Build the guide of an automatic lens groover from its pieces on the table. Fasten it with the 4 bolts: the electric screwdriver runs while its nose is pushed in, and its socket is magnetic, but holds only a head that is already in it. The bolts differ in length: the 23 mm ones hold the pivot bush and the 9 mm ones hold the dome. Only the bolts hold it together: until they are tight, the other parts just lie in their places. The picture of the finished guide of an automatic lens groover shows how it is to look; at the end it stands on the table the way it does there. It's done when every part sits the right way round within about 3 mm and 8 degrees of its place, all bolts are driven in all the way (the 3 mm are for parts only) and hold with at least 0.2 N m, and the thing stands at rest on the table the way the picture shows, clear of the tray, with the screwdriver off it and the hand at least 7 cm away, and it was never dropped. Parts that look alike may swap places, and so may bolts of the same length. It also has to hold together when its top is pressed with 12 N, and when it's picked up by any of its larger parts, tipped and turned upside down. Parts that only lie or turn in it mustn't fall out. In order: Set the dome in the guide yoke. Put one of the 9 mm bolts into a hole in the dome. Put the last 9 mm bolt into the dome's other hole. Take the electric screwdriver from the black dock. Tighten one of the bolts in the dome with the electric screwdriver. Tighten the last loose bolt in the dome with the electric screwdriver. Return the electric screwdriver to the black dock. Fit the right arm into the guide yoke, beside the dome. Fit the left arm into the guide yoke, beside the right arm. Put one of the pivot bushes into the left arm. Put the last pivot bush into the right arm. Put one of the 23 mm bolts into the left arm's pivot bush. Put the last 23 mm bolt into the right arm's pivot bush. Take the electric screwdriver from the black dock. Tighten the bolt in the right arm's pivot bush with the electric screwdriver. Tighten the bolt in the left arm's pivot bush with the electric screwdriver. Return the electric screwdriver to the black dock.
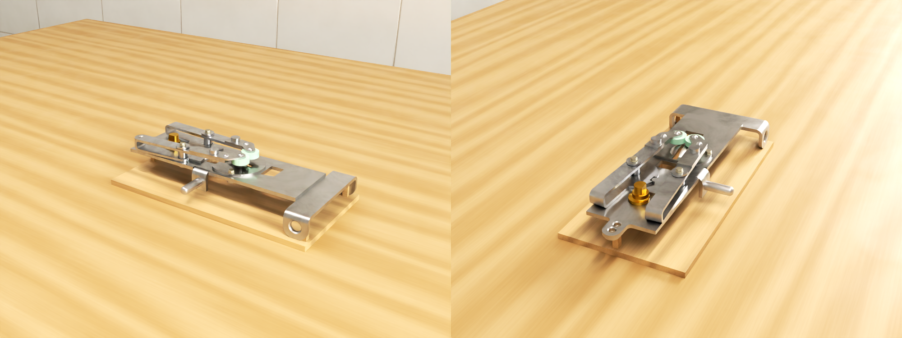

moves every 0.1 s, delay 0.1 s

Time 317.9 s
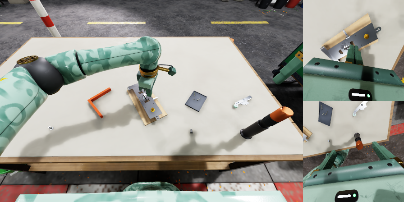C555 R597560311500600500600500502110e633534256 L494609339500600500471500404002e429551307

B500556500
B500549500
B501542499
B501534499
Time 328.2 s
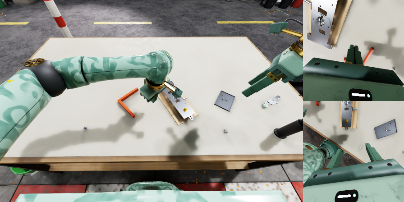C555 R570574316466594503562521575059e631542258 L499609331495598517424507435002e430553307

R453521506510459518487 L510499486508528505500
R453521504510459517500 L510500487507528505500
R454522502509459517488 L511500488507528505500
R455522501509458517500 L511500487508528505500
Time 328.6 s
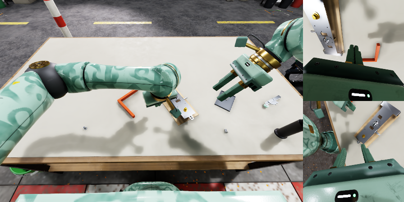C555 R550583318446583486501517599034e625553268 L504609325498596530404506473002e432555307

R457522502510459517487 L510500486508528505500
R458522503510459517500 L510501485508528505500e501510497
R460521502509461516493 L511500485508528505500
R466519499508469513500 L511499485507528504500
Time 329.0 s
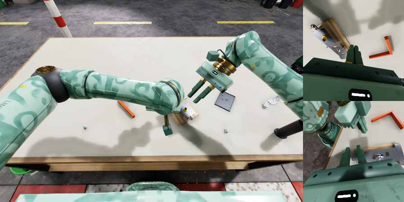C555 R532593319442571460441497581014e609568283 L508609319506591540401499516002e433558306

R473517495506479509500 L512499484507528504500
R480517490503490504500 L512499484508527505500
R485515489501497501500 L511500485507525504500
R492510492 L507500490504516503500
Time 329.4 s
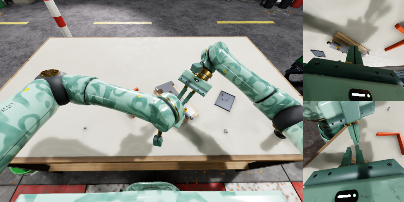C555 R521601317447568450423485562014e596575289 L513609312517587546416488554002e434560305

R496505496 L503499495502507501500
hold
L500500500500501500500
hold
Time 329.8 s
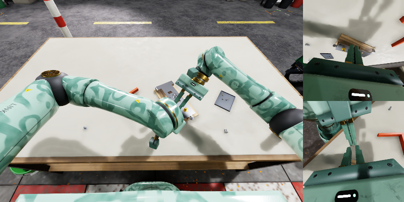C555 R520603315446568450423485562014e595578288 L515609310521586546423485562002e433561305

hold
hold
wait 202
R499501499
R496506495
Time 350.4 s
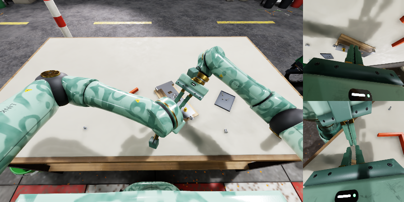C555 R520603315446568450423485562014e595578288 L515609311521586546423485562002e433561305

R493511492499500501500
R493511492
R495507494
R497503497
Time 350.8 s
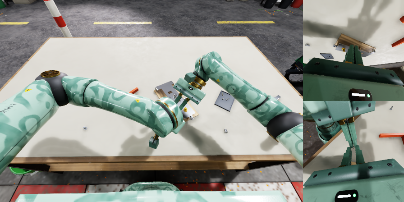C555 R518607313446567449423485562014e594581286 L515609311521586546423485562002e433561305

hold
hold
R500499499
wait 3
R500500500500500500486
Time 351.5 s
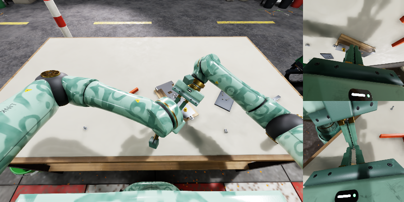C555 R517607312446567449423485562014e593581286 L515609311521586546423485562002e433561305

hold
hold
L499499500
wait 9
L499499500500499500514
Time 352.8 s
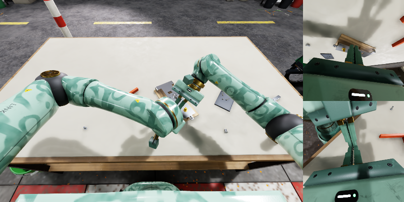C555 R517607312446567449423485562006e593581286 L515609310521586546423486563002e433561305

L499499500500499500512
R500499499
hold
hold
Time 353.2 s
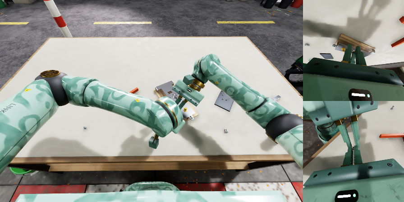C555 R517607312446567449423485562006e593581286 L514609311521586546423486562014e433560305

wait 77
R501499501 L500498499
R505494507501498500500 L498490495
R508491514503494501500 L495481491
R508494515510482502500e487490516 L488480492499498500500e493487504
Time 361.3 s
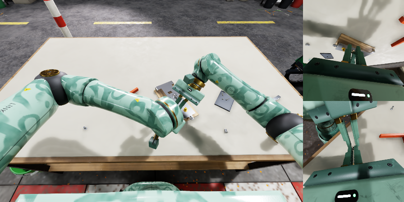C555 R518606313446567449422484561006e593580287 L514608310521586546423486562014e433559306

R505500514516471503500 L480485497496495501500
R502503516519466503500 L470493506493492501500
R502503517520465503500e480484519 L463499512492489501500
R502504517521465503500e485481517 L459502514491487501500
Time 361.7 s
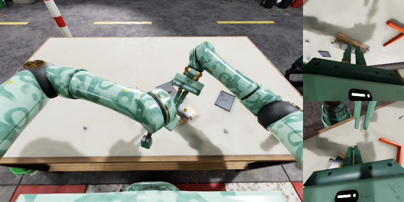C555 R520606320463575446407472525006e586575294 L506601309517589543419488557014e427554306

R502504518521465504500e488482514 L458502515490487501500
R501504519520465504500e489486511 L458503515490487501500
R500505520520465504500 L458503515490487501500
R500505521520465504500e490499504 L458502514490487501500
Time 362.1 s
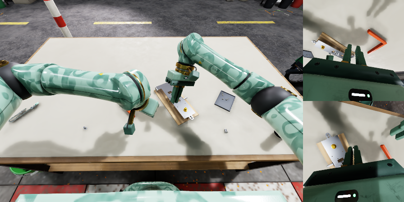C555 R521608330486590459414469459006e578568301 L486602316509595531408495540014e407551302

R500504521520465503500 L458501513491488501500
R500503520520465503500e494508498 L459501514491488501500
R499503519519465504500 L459501515491487501500
R499505518518467504500 L459501516491487501500
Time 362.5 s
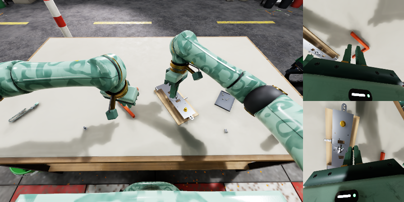C555 R521609338496598480445481419006e576570301 L470603321504598519403499525014e397550297

R498507516517471504500 L459502516490488501500
R498513511511482502500 L459501516490487501500
R499518506 L462499514491488501500
R499515502 L475499509494492501500
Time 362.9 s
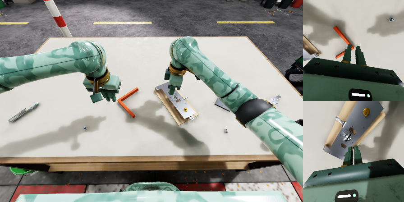C555 R520613345496600500482500402006e573579296 L452604329501600505400501506014e388547291

R500508501 L488499504497496501500
R500502500
hold
hold
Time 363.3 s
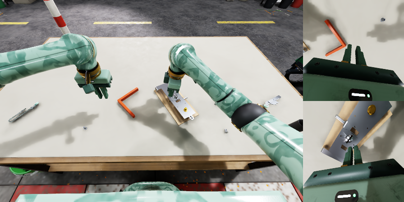C555 R520617345496600501482500402006e571582295 L445603331500600499400500498014e386546290

hold
L500499500
hold
hold
hold
hold
L500500499
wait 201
R500501499500494500500
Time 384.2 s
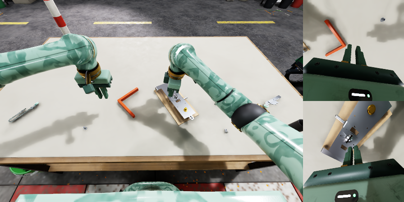C555 R520617345496600501482500402006e571582295 L445603331500600499400500499014e386546290

R501503498501484501500
R501504498501482501500
R502504499
R501503499
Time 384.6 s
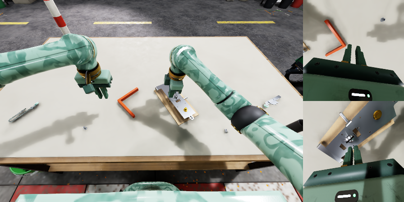C555 R520619345495600501502501400006e571583294 L445603331500600499400500499014e386546290

R500501499500500500500
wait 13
R500500500
hold
R500501499
hold
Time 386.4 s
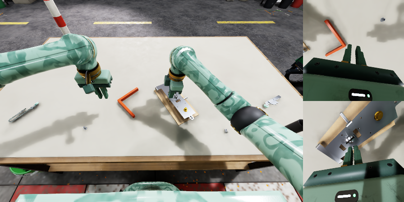C555 R520619345495600500502501400006e571584293 L445603331500600499400500499014e386546290

hold
R500500500
R501501500
hold
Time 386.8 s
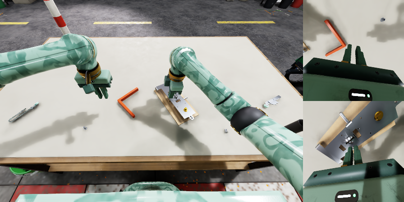C555 R520620345495600500502501400006e571584293 L445603331500600499400500499014e386546290

hold
R499500500
R499501500
hold
R499500499
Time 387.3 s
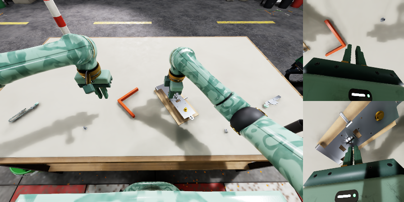C555 R520620345495600500502501400006e571584293 L445603331500600499400500499014e386546290

R500500498
R500501498
R500501499
R501501500
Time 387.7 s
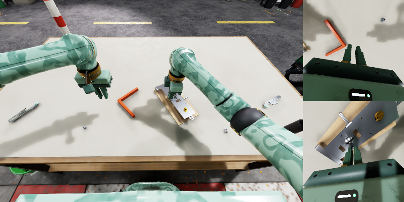C555 R520621345495600501502501400006e571585293 L445603331500600499400500499014e386546290

hold
R500500500
hold
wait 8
R500500500
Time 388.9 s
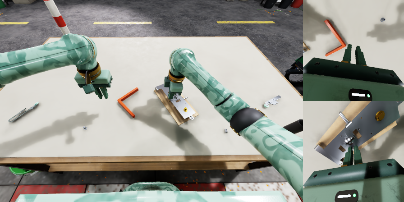C555 R520621345495600500502501400006e570585293 L445603331500600499400500499014e386546290

R500501500
R500502499
R500502499500501500500
R500502500500517500500
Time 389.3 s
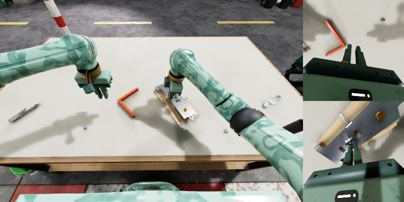C555 R520621345495600501501501400006e570585293 L445603331500600499400500499014e386546290

R500502500500537500500
R500502500500549500500
R500502499499552500500
R500501499499552500500
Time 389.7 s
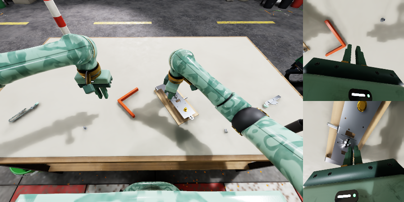C555 R520621345496600503441500419006e572584293 L445603331500600499400500499014e386546290

R500502499500552500500
R500502499500551500500
R500502499500552500500
R500502499499552500500
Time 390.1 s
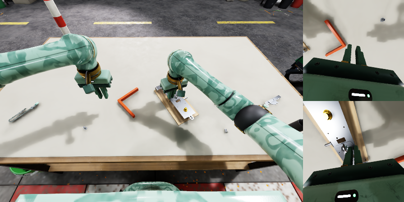C555 R521621345499600505402500482006e573582294 L445603331500600499400500499014e386546290

R500502499499551501500
R500502499500551501500
R500502499500552500500
R500501499499552500500
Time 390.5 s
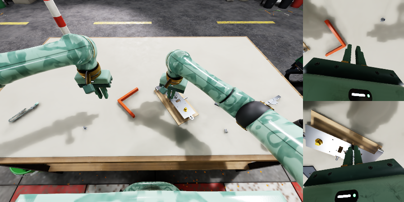C555 R521621345502600505411499546006e573580296 L445603331500600499400500499014e386546290

R500502499499552500500
R500502499499552501500
R500502499500551501500
R500502499500552500500
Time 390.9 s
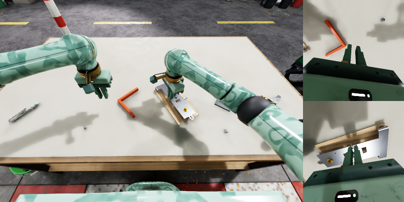C555 R521621345504600501477500597006e574576298 L445603331500600499400500499014e386546290

R500502499499552500500
R500502499499551500500
R500502499499551500500
R500502499500551500500
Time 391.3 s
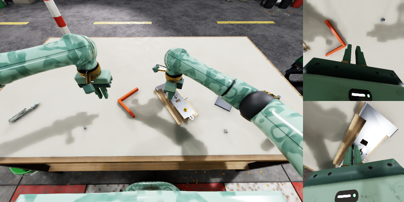C555 R521621345504600498551500586006e574572300 L445603331500600499400500499014e386546290

R500502499500551500500
R500502499500551501500
R500502500499552501500
R500502500499552500500
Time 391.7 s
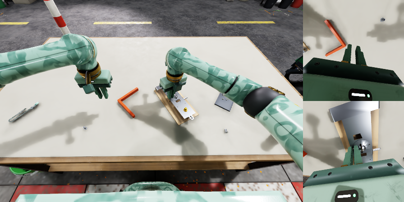C555 R520621345500600496596501528006e576570301 L445603331500600499400500499014e386546290

R500502500500552500500
R500502500500552500500
R500502500500552500500
R500502500500551500500
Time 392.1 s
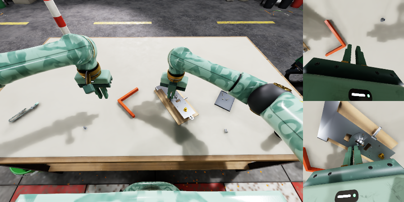C555 R520621345498600496592501462006e578568302 L445603331500600500400500499014e386546290

R500502500500552500500
R500502500500552501500
R500502500500551501500
R500502500500534500500
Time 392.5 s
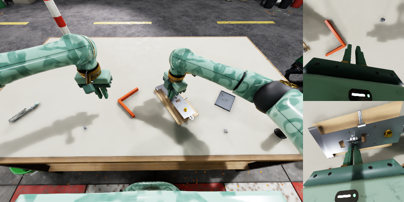C555 R520621345495600500532501405006e581565302 L445603331500600499400500499014e386546290

R500502500499514500500
hold
hold
Re502487504
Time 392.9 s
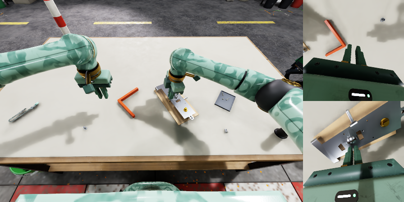C555 R520621345495600499520500402006e581564302 L445603331500600499400500499014e386546290

hold
hold
hold
R500501499500500500515
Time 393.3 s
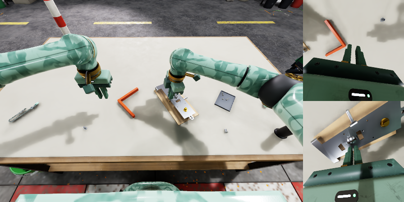C555 R520621345495600499520500402006e582560303 L445603331500600499400500499014e386546290

R500500499501500500506
hold
R501499499500500500500
hold
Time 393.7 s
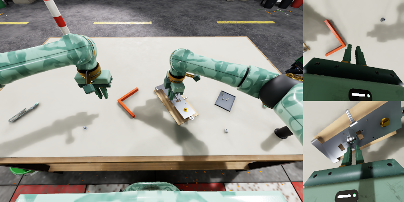C555 R520622345495600500520501402012e582561303 L445603331500600499400500499014e386546290

R500499500
hold
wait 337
R500496499
R501486499
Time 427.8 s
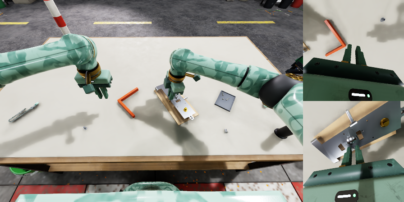C555 R520621345495600500520501402012e582560303 L445603331500600499400500499014e386546290

R506479500500499500500
R516480500500497500500
R528486500500495499500
R538490502500494499500
